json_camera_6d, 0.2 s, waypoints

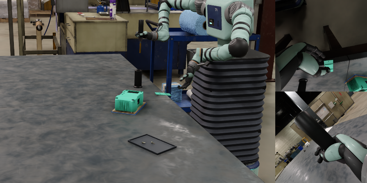R -3 -352 2483, -50 19 -84, -87 -13 48, 0, tips 12 50 97, 19 38 102, 3 26 98. L 223 -43 2058, -68 36 -64, 5 -85 -53, 28, tips 13 -20 104, 20 -60 105, 5 -60 105. Base. Camera 566, 3 -96 -27
{"right": {"position": [-0.003, -0.352, 2.483], "rotation": [0.014, -0.973, -0.231, -0.867, -0.127, 0.483], "gripper": 0.000, "thumb": [0.012, 0.050, 0.097], "index": [0.019, 0.038, 0.102], "middle": [0.003, 0.026, 0.098]}, "left": {"position": [0.223, -0.043, 2.058], "rotation": [0.730, 0.391, -0.561, 0.049, -0.848, -0.528], "gripper": 0.028, "thumb": [0.013, -0.020, 0.104], "index": [0.020, -0.060, 0.105], "middle": [0.005, -0.060, 0.105]}, "base": [0.000, 0.000, 0.000]}

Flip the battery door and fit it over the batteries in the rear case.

{"right": {"position": [-0.003, -0.352, 2.482], "rotation": [0.011, -0.972, -0.236, -0.867, -0.127, 0.483], "gripper": 0.000, "thumb": [0.014, 0.062, 0.090], "index": [0.015, 0.027, 0.096], "middle": [0.002, 0.024, 0.096]}, "left": {"position": [0.212, -0.038, 2.060], "rotation": [0.625, 0.294, -0.723, -0.032, -0.916, -0.401], "gripper": 0.029, "thumb": [0.013, -0.018, 0.104], "index": [0.020, -0.060, 0.105], "middle": [0.005, -0.061, 0.106]}, "base": [0.000, 0.000, 0.000]}
